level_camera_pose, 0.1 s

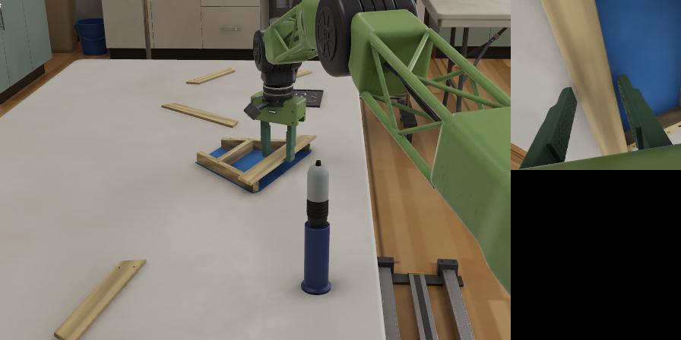R 40 593 1453, 0 100 1, -87 0 50, 48. Base. Camera 1381, -1 39 92, 100 2 0
R510648613500600501413500550048 B500500500

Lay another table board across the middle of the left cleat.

hold
